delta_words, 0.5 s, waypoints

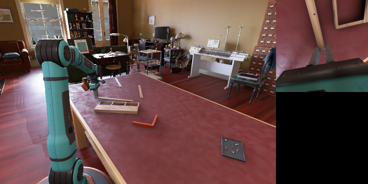R -346 544 1223, 4 100 0, -10 0 -99, 20. Base. Camera 578, 0 38 92, 100 0 0

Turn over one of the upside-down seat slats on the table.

R left 1 down 22 tipleft 2 close 6 B500500500
